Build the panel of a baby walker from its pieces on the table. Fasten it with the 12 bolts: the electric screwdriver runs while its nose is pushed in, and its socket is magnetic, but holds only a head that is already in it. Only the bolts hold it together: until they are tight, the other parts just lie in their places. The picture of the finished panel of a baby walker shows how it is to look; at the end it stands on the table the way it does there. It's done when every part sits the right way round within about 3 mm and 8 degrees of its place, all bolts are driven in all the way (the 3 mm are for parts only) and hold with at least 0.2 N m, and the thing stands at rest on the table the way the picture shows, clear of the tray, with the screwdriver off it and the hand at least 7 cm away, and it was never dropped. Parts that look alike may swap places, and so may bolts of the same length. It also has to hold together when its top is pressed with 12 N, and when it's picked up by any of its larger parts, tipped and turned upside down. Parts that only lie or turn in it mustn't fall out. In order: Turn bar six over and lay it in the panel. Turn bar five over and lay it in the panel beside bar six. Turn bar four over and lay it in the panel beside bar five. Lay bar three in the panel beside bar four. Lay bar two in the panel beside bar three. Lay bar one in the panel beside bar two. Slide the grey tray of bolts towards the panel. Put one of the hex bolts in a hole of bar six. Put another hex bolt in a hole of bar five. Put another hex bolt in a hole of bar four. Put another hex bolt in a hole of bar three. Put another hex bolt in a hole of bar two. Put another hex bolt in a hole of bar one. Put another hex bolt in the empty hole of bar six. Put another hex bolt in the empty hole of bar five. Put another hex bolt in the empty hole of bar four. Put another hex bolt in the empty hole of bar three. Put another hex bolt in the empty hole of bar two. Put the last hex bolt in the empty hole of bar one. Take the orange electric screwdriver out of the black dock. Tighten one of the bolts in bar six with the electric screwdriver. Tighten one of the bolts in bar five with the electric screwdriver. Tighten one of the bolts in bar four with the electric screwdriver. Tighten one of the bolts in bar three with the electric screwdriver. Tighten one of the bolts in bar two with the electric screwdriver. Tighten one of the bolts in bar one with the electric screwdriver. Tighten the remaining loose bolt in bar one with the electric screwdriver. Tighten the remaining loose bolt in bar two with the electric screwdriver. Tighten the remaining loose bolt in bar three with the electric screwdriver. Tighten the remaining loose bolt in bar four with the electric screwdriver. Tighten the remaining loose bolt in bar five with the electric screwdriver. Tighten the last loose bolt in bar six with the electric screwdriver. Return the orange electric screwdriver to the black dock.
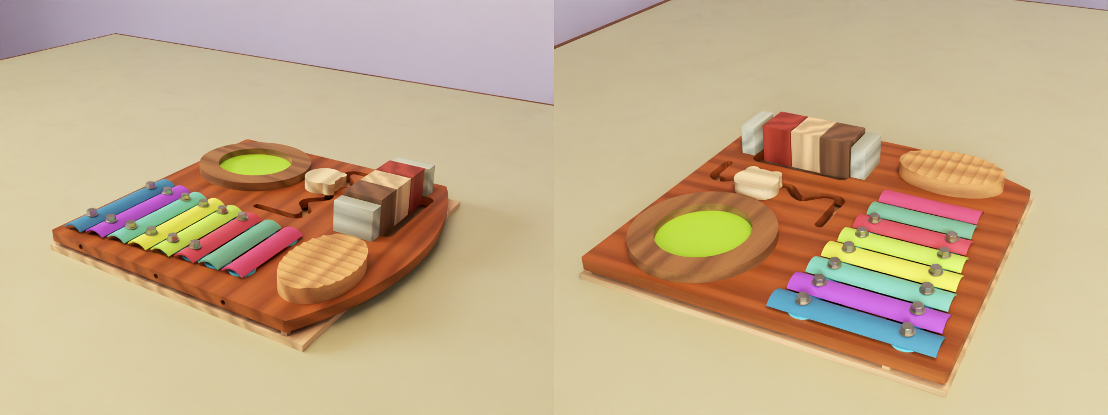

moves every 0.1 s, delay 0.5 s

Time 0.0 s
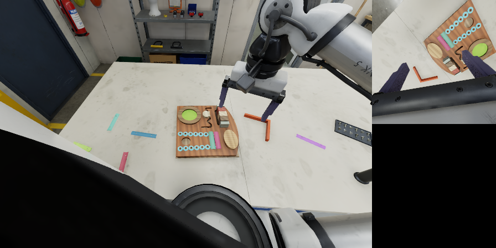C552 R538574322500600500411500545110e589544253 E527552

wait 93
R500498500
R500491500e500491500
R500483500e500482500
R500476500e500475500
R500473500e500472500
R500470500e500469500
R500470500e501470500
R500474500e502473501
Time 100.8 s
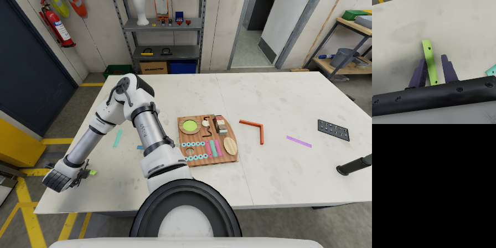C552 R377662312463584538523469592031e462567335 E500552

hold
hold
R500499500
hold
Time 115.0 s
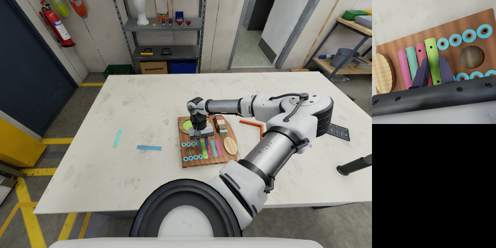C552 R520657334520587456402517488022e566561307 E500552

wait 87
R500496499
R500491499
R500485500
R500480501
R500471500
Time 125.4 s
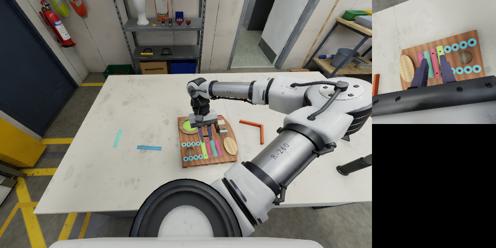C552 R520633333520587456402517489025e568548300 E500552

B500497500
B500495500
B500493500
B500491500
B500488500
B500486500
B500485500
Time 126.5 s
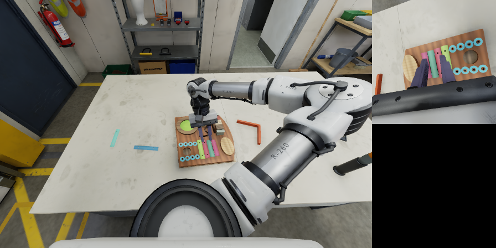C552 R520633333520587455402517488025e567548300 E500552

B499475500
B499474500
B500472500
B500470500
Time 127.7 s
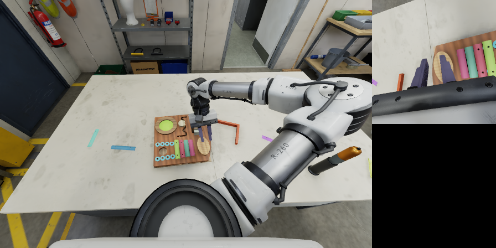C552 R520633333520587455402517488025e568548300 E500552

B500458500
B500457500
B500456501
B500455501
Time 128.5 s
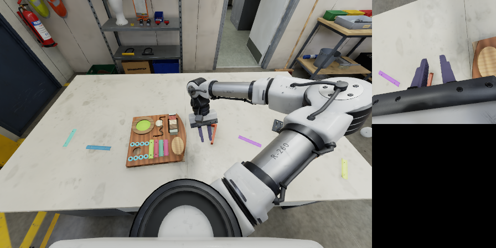C552 R520633333520587455402517488025e568548300 E500552

B500452500
B500452500
B500452500
B500452500
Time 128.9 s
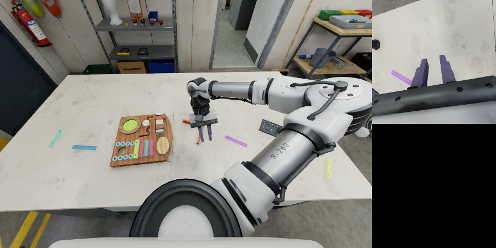C552 R520633333520587455402517489025e568548300 E500552

B499451500
B499451500
B500452500
B500452500
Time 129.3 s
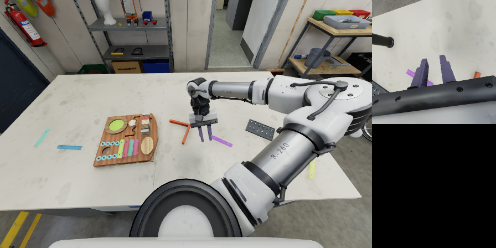C552 R520633333520587456402517489025e567548300 E500552

B500452500
B499452500
B500453500
B500454500
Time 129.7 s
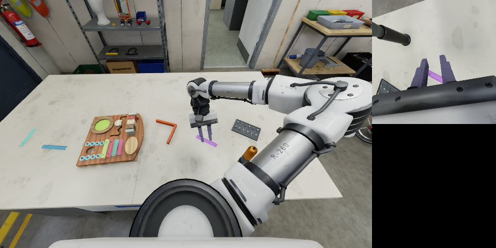C552 R520633333520587456402517489025e567548300 E500552

B500454500
B499455500
B499456500
B500457500
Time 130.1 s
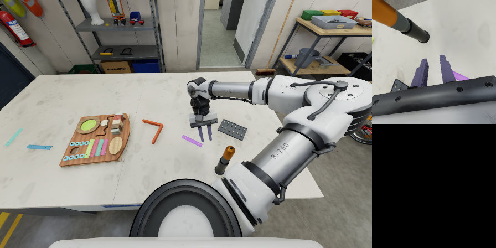C552 R520633333520587456402517489025e567548300 E500552

B500457501
B500458501
B500460500
B500461500
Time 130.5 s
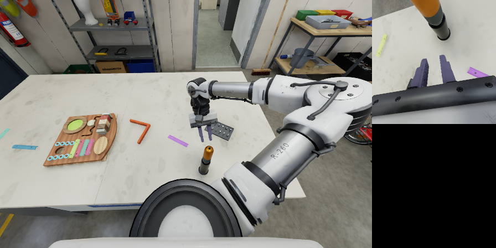C552 R520633333520587456402517489025e567548300 E500552

B500462500
B500463500
B499465500
B499467500
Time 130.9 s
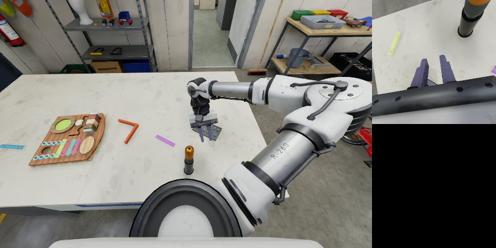C552 R520633333520587456402517489025e567548300 E500552

B500468500
B500469500
B500471500
B500473500
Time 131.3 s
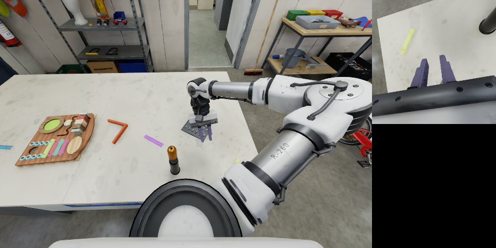C552 R520633333520587455402517489025e567548300 E500552

B500475500
B500476500
B500478500
B500480500
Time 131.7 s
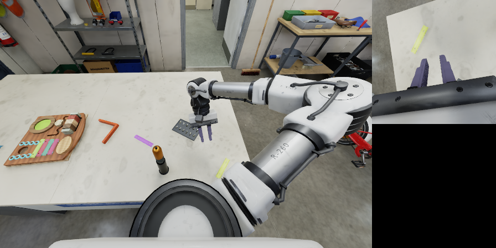C552 R520633333520587455402517488025e567548300 E500552

B500482500
B500484500
B499486500
B499488500
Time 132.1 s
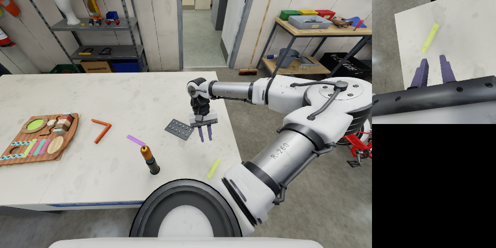C552 R520633333520587455402517488025e567548300 E500552

B500490500
B500492500
B500494500
B500496500
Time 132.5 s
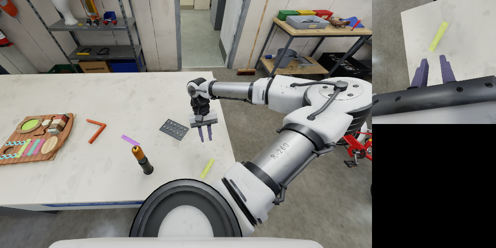C552 R520633333520587455402517488025e567548300 E500552

hold
hold
hold
hold
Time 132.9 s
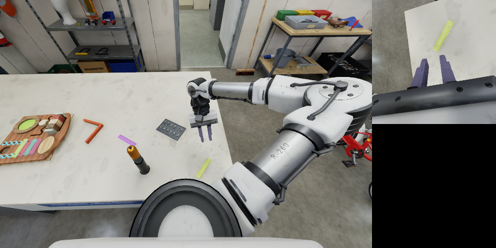C552 R520633333520587455402517488025e567548300 E500552

hold
hold
hold
hold
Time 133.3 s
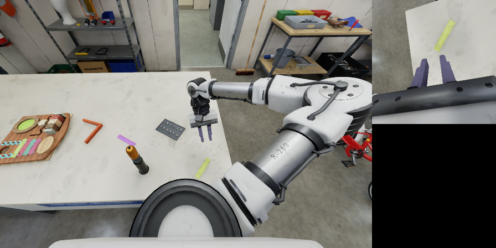C552 R520633333520587455402517488025e568548300 E500552

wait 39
R500502497499504501500
R500506494498508502508
R501509491498512504500
R501510489498515505500
R501510487497517505500
R501510487497517504500
R501510488497517504500
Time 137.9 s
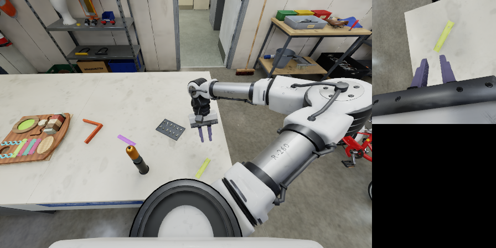C552 R520634332517587453401515494025e569549299 E500552

R501510488497516505500
R501511488497516505500
R501511488497517505500
R500511488497517505500
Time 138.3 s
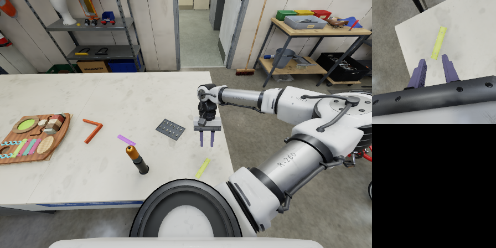C552 R521638327499586448402509516033e574553293 E500552

R501511488497516505500e509509479
R499515488497513504500
R497519489498510503500
R496520491499506501500
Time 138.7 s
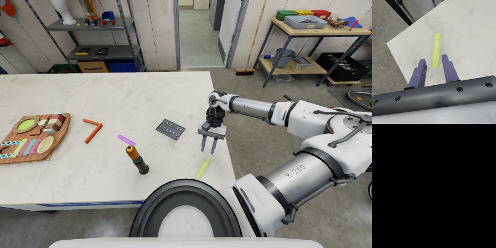C552 R521642322481583447408504539033e579558284 E500552

R497516494
R497510497
hold
hold
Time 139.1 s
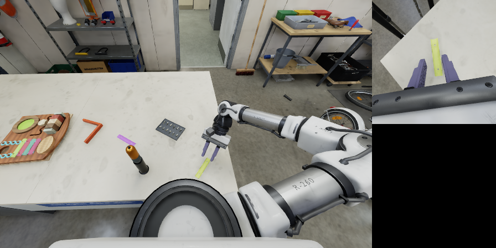C552 R520648317466579449417500556033e582563277 E500552

hold
hold
hold
hold
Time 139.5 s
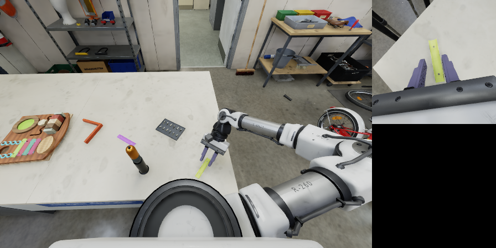C552 R519653315465579450418501558033e583566277 E500552

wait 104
R499501500500500501492
R496506498502500503500
R493511495504501506500
R492515494505501507500
R492515495504500506500
R495513498503500504500
R499509500
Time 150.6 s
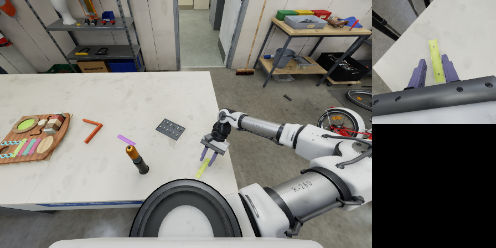C552 R519653315464579450418500557032e583567276 E500552

R501506501
R501504500
R500504500
R500504500500500500489
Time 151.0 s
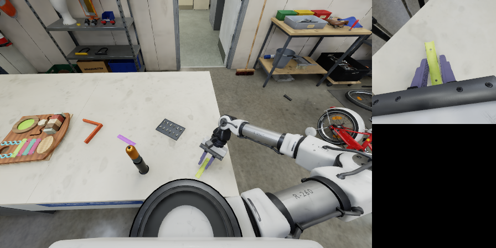C552 R516659313457578455419489557025e585573272 E500552

R501502499501500502500
R502502498503500503486
R502501498504500505500
R502501498504500506496
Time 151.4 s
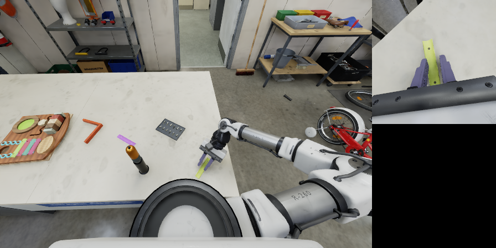C552 R516662313456578456419488558025e585574272 E500552

R503501497505500507500
R503502497506500507497
R504503496506500508500
R504505497506500509500
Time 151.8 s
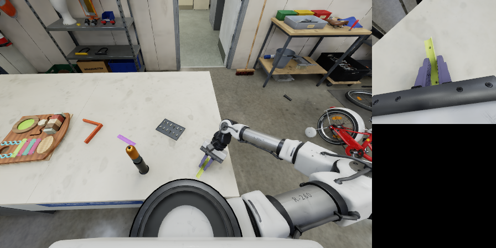C552 R517662313454578457420484557012e585576269 E500552

R504505497506500509500
R503504497506500509500
R504503497506500508500
R505502497505500507504
